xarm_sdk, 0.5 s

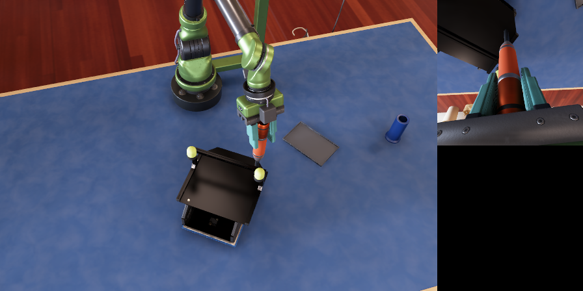R 417 73 266, 27 4 -96, -17 99 0, 34. Camera 962 -178 1086, -55 15 -82, 26 97 0
arm.set_servo_cartesian([417.5, 72.9, 265.8, -179.8, 16.1, -170.4])
arm.set_gripper_position(312)

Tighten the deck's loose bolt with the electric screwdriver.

arm.set_servo_cartesian([417.9, 71.6, 261.7, -180.0, 16.3, -170.4])
arm.set_gripper_position(0)
